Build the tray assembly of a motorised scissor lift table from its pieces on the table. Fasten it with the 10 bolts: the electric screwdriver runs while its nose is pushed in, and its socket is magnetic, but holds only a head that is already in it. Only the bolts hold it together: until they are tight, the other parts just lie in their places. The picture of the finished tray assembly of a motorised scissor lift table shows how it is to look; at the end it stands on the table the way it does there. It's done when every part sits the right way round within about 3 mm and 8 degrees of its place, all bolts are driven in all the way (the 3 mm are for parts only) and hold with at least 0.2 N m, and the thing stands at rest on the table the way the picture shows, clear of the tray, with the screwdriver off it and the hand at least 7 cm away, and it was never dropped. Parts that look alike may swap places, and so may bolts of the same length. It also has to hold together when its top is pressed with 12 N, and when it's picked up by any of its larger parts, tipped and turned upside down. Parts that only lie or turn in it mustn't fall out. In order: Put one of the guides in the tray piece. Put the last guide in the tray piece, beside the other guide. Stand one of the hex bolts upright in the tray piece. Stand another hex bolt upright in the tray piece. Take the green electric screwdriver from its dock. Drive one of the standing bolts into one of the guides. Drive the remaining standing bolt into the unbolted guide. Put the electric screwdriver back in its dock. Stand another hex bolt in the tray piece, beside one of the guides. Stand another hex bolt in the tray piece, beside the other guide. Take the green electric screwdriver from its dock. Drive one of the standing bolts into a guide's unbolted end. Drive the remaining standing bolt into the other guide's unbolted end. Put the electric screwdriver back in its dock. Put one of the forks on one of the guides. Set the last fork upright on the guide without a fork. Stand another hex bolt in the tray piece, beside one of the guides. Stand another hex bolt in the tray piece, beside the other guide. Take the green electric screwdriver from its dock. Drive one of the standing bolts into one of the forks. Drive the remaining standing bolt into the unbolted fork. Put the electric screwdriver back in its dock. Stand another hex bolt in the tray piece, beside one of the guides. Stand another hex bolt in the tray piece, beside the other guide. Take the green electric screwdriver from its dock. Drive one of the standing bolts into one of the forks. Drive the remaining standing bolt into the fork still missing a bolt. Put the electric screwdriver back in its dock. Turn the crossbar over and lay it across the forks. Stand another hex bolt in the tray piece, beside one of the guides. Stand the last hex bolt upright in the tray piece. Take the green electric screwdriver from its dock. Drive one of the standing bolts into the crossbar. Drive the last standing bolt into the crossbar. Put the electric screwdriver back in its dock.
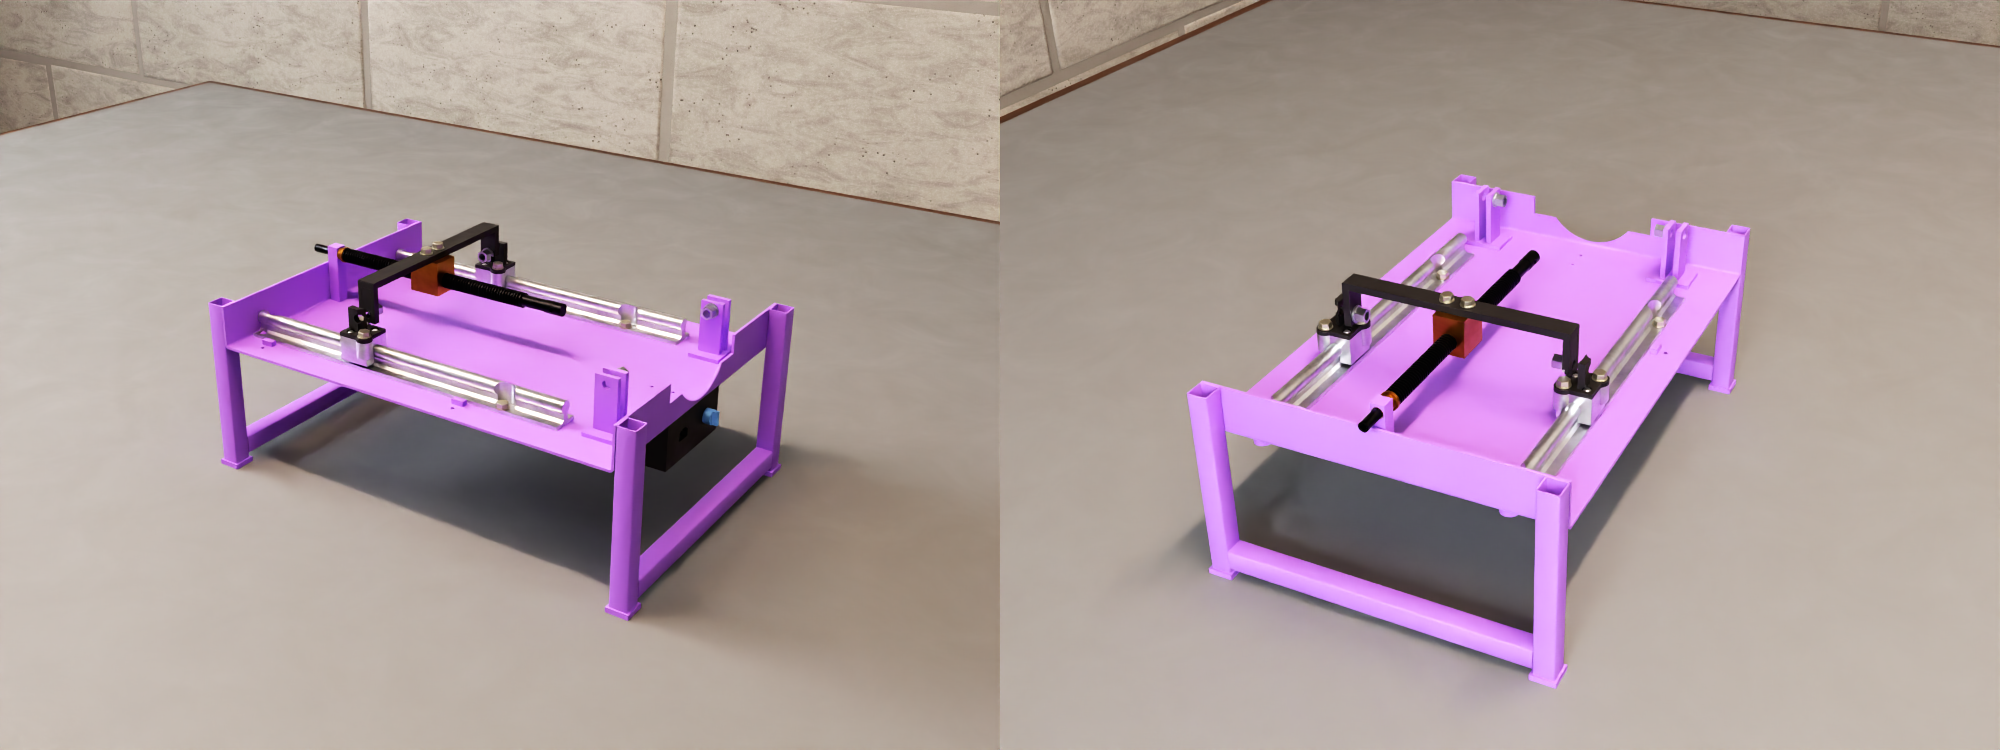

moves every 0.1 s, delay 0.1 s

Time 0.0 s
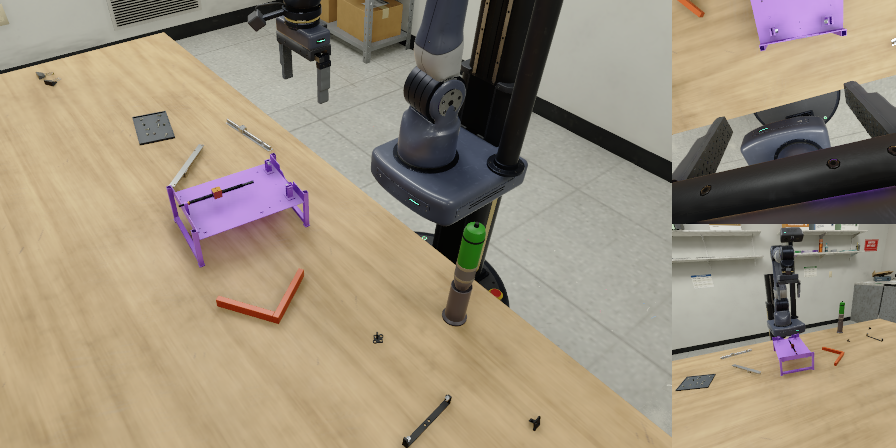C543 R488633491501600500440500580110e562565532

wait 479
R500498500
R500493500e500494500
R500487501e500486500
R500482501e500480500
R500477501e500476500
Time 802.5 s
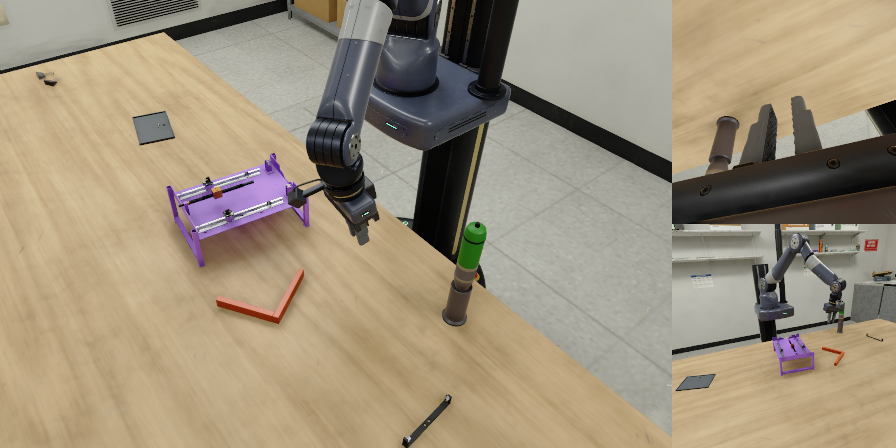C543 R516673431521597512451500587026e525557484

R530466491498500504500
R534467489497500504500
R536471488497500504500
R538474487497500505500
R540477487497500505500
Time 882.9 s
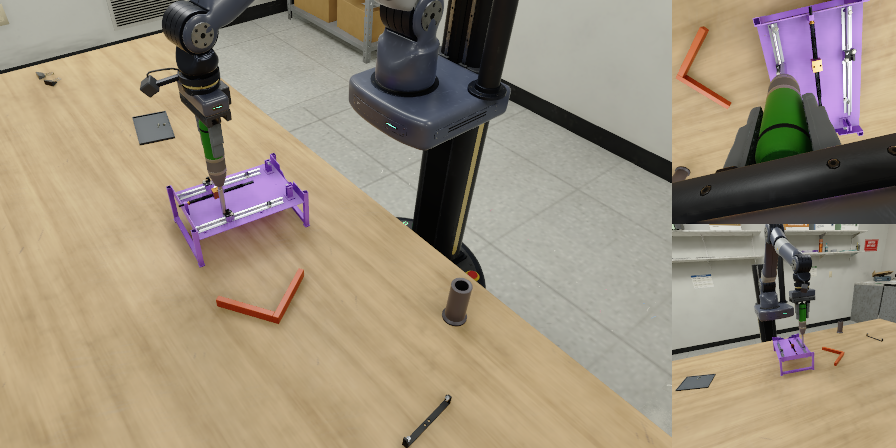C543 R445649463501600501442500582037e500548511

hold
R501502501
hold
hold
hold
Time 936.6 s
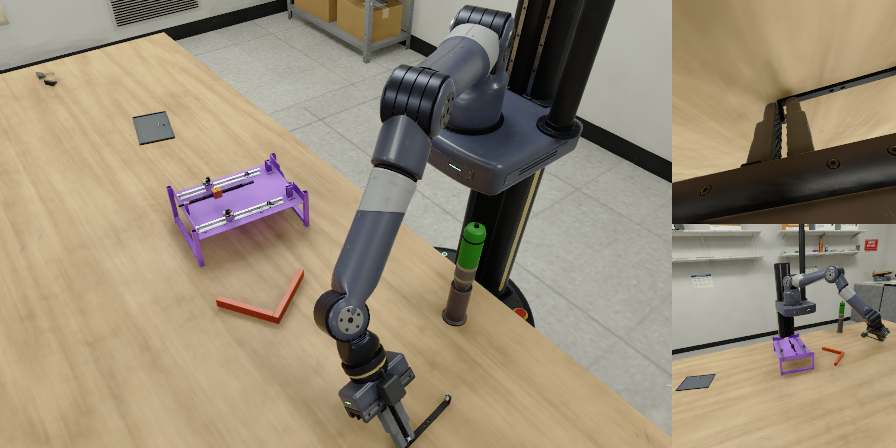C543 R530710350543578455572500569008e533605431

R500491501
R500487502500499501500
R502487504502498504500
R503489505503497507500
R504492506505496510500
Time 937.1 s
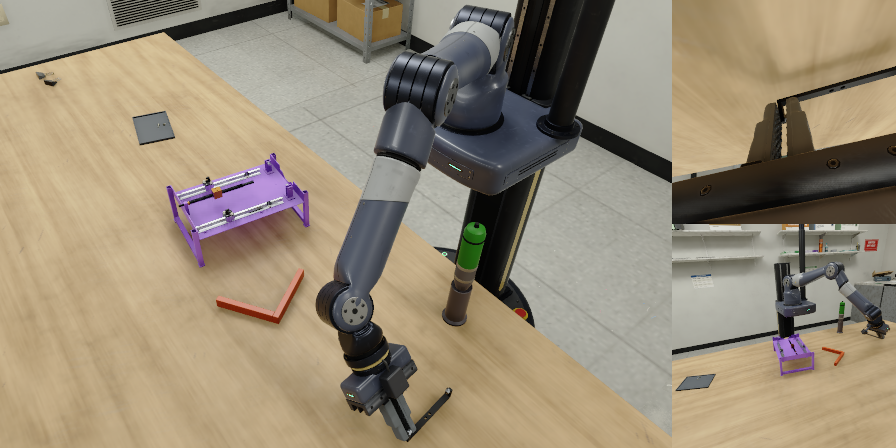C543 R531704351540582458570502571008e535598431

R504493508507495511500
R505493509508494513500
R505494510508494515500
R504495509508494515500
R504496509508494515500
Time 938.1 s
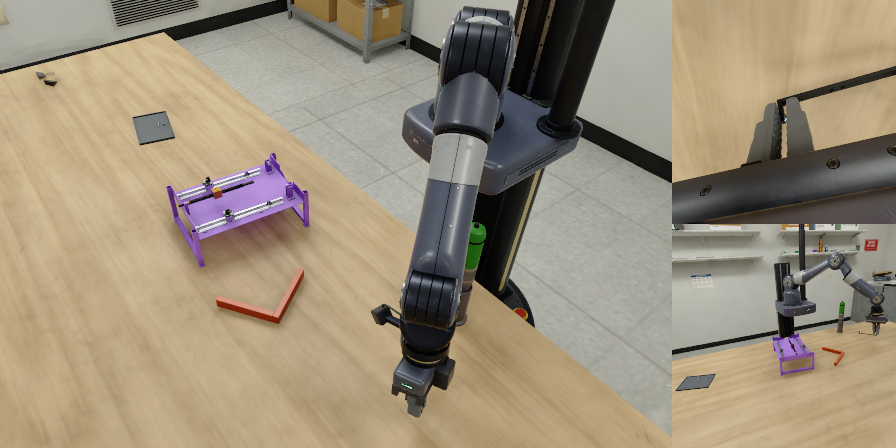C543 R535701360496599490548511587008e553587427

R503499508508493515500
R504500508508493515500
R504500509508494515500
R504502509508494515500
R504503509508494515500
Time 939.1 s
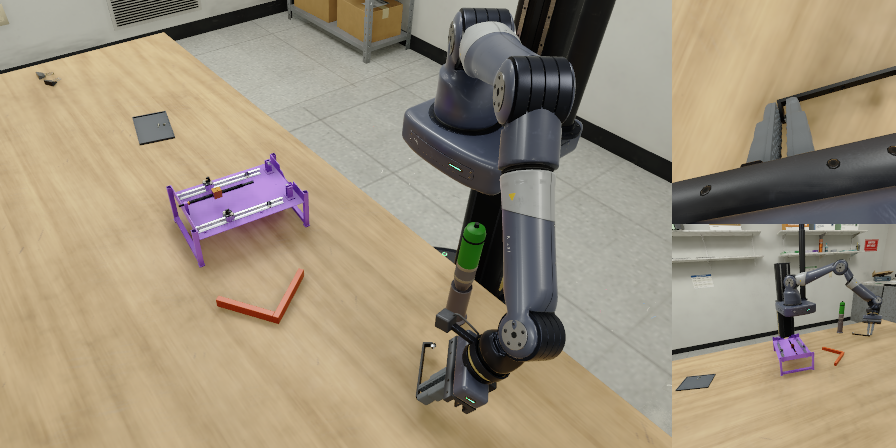C543 R539706368443581512522502598008e573598422

R502508504503497506500
R500508503502499503500
R500506502
R500503501
R500502500499500500514
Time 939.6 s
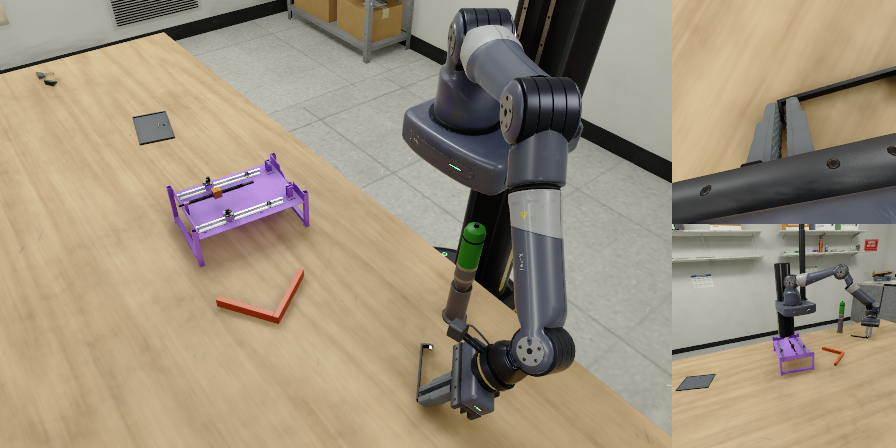C543 R539709369438577513520500598008e575603421

R500501501500500500511
hold
R500499501
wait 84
R501497501
R502495500
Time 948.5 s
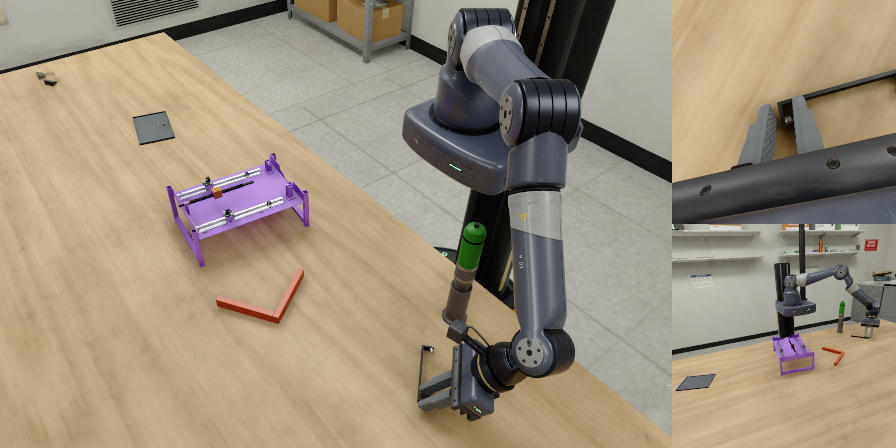C543 R539710369438577513520499598019e575604421

R504490500
R506486499500499500497
R506487500502498499507
R504491501504497497500
R502495501507495495500
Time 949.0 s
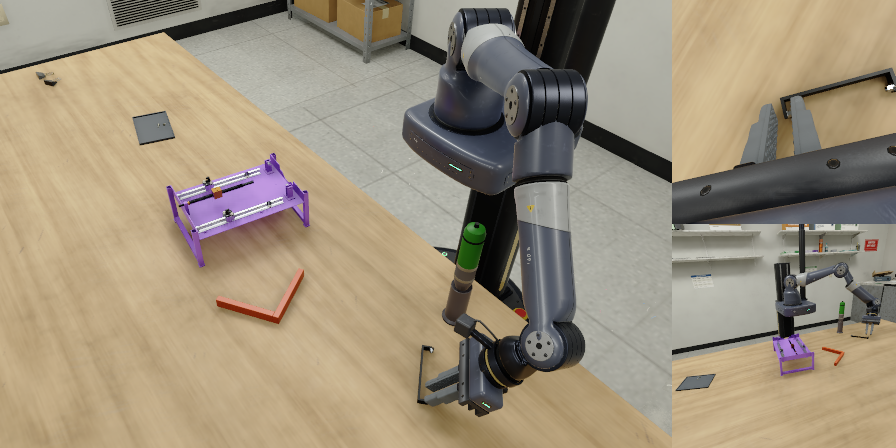C543 R542705368439578513518497598016e577600421

R500497502509493494500
R499498503511491492500
R498498502511490491500
R498498502511489491500
R499498503512489490500
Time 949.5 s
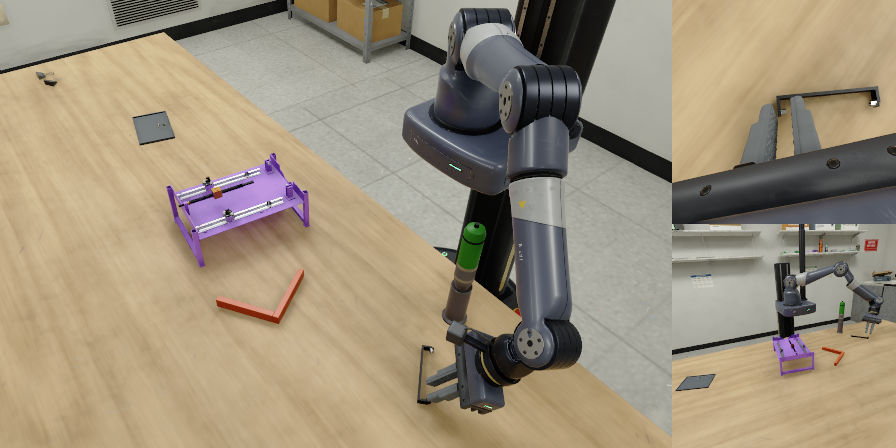C543 R541703369448583519500477597016e573599421

R500498502511489490500
R500498502510489490500
R500498503509488489500
R500498503509488489500
R499498502508488489500
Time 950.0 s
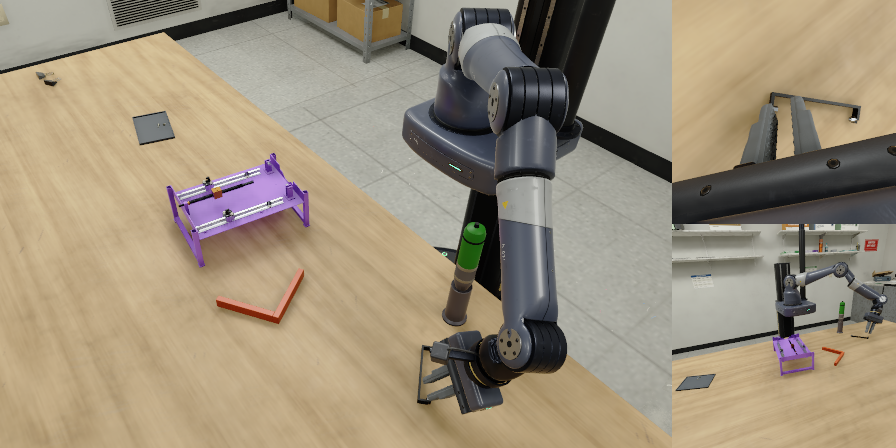C543 R541703369460588526473462588016e569600421

R499499501507488488500
R499498502507488488500
R500499502507487489500
R500499502506487488500
R500499502505487488500
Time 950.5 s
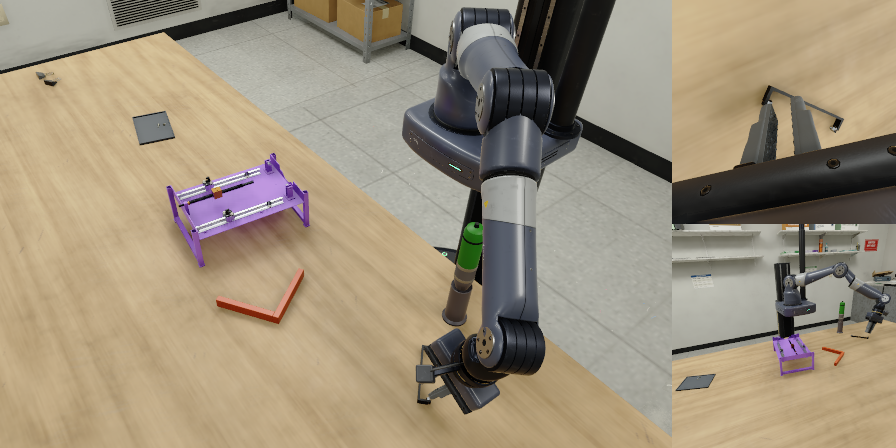C543 R541703370473591530444460573016e564601422

R500499501504487488500
R500500502504487488500
R499500502503487488500
R500499501502487487500
R500499501501486487500
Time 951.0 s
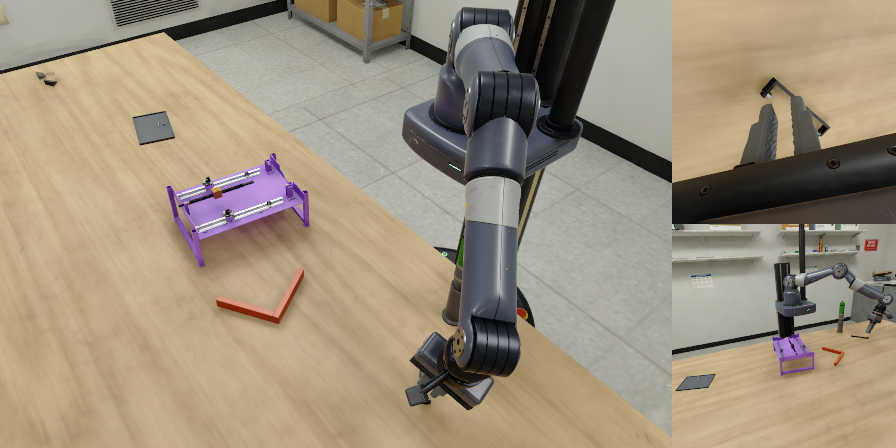C543 R541703370487594532420471553016e560602422

R500499502501486488500
R500499502500487488500
R500500502500487488500
R499499501499486488500
R500499501498486488500
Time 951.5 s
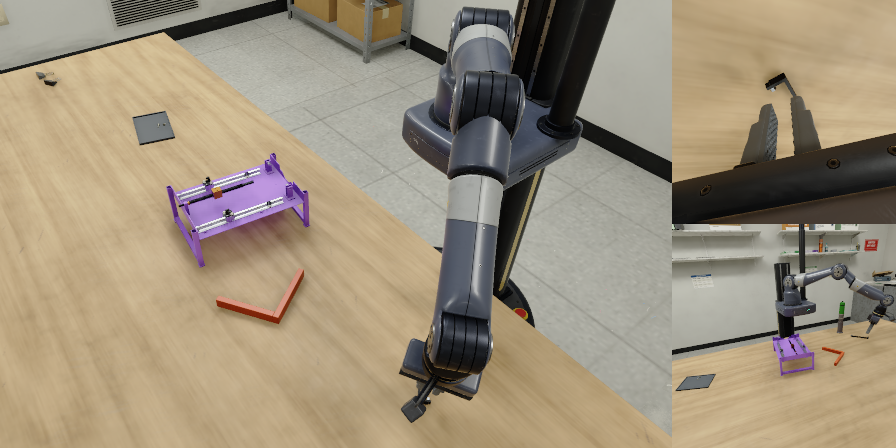C543 R541703370502595531405492529016e555603423

R500499501497486488500
R500499501497486488500
R500499500496486488500
R500499500496487488500
R500499501495487489500
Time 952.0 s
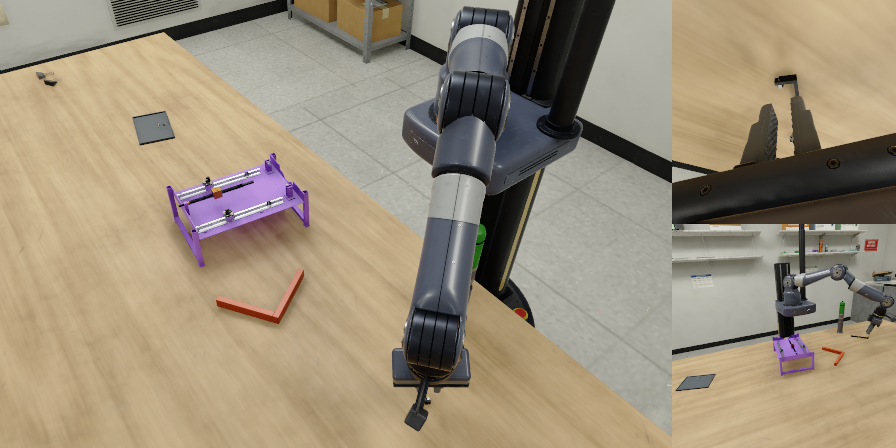C543 R541703370516595527401516502016e551604424

R500499501494486489500
R499499501494486489500
R499499501493487490500
R500499501492487490500
R500499501492487490500
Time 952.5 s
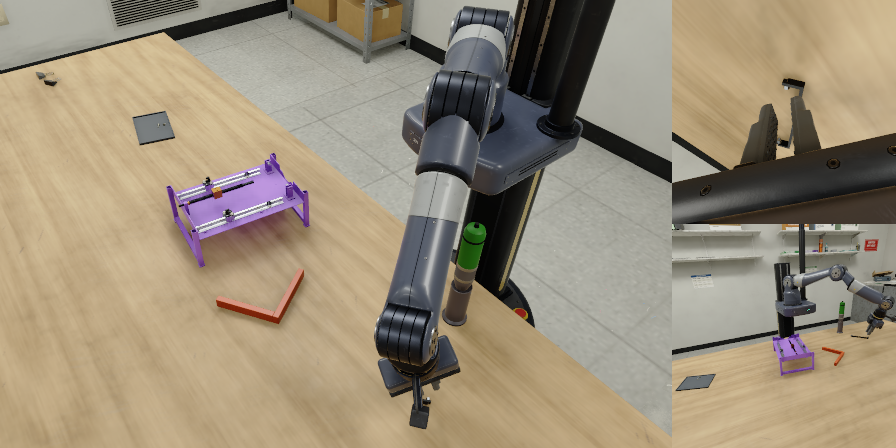C543 R541703370529593522409534474016e546603425

R499499501492487490500
R500500501491487491500
R500500501490487491500
R499499501490487491500
R499499500489488492500
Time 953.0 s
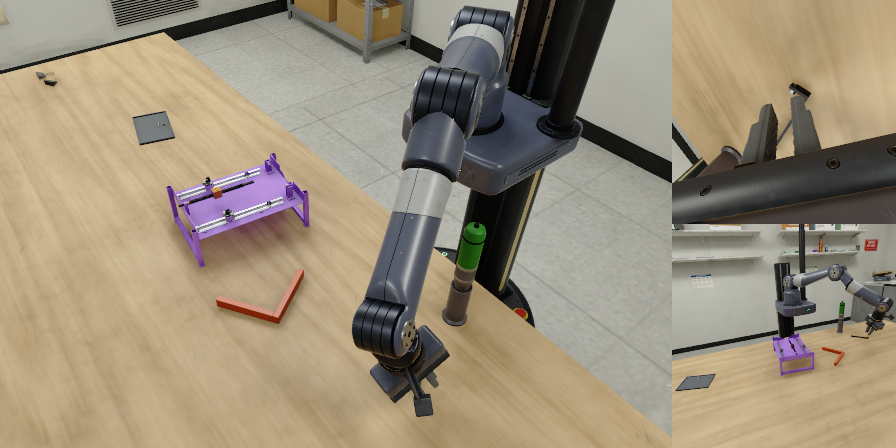C543 R540703370541590515427542447016e542603427

R499500500488488493500
R499500500488488493500
R500500500488488493500
R500500500488488493500
R499500500487489494500
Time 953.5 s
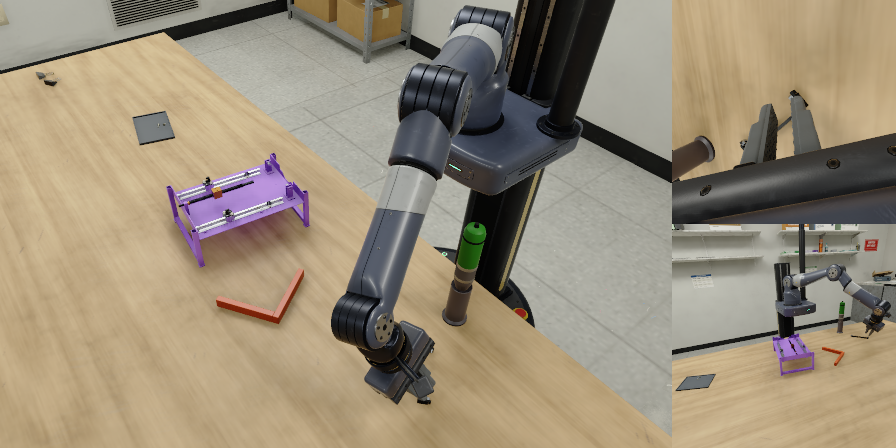C543 R540704369551586506448536423016e538603429

R499500500486489495500
R500500500486489495500
R499500500486489495500
R499501500486489495500
R499501500486490496500
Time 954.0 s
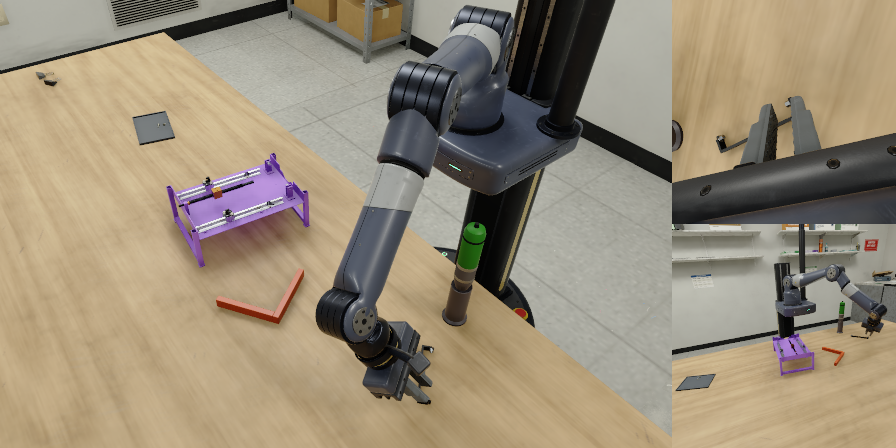C543 R539704369559581496469517407016e534604430

R500501500487492497500
R500500501490494498500
R500499501494496499500
hold
R500499501499500500500
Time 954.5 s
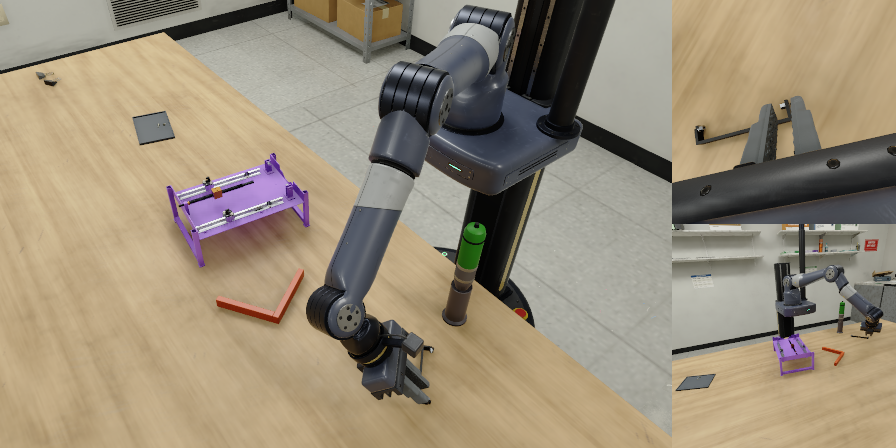C543 R539705368563577489481501402016e532604431

hold
hold
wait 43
R501501500
R502503500500500499494
R503505500
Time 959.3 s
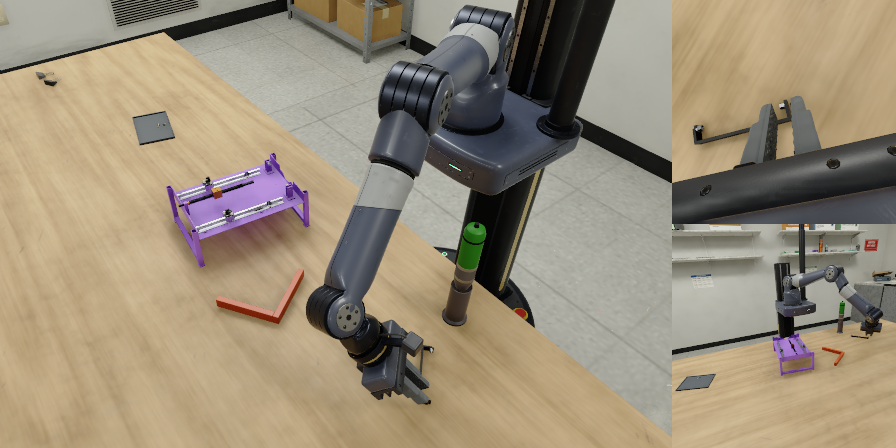C543 R539705368563577488481501402016e532605431

R503505501499500499500
R504505501
R503504501
R502502501
R501501501
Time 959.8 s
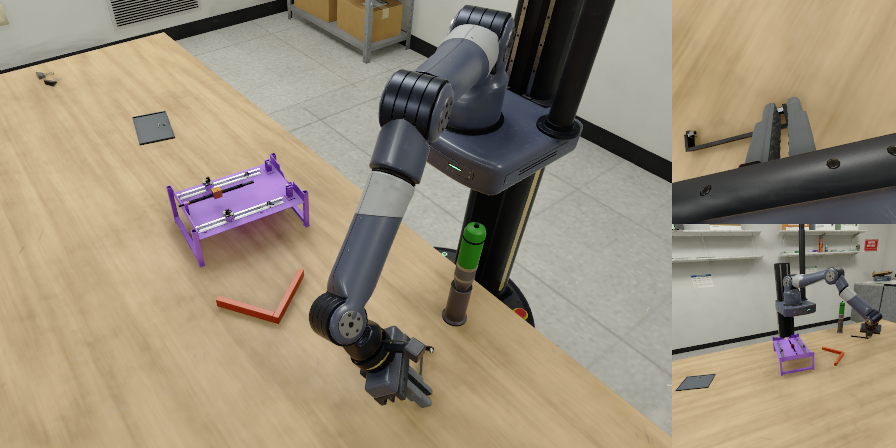C543 R541709368564576488481500402010e533607431

hold
R500499501500500500490
hold
hold
hold
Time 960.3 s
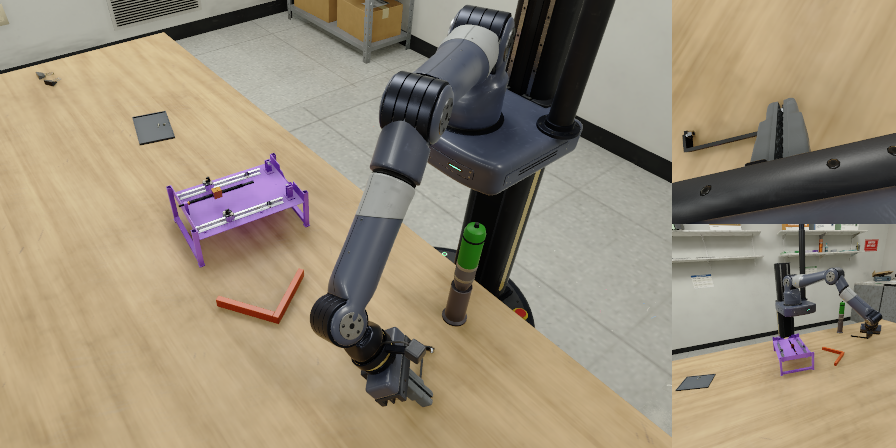C543 R541709368564576488481501402003e533608431

hold
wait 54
R500498501
R500496501
R500493500
R500489500
